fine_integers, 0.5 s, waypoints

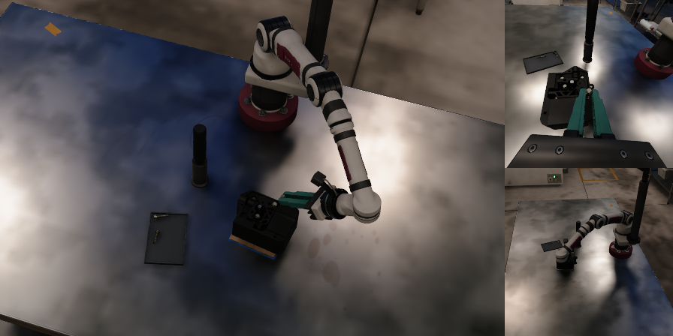R 375 144 131, -27 -76 -59, -95 32 1, 11. Camera 1371 277 1568, -59 -13 -80, -29 96 5
37530,14401,13106,13391,-18561,6637,1075

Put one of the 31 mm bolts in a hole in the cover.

37465,14273,12738,13404,-18563,6625,0
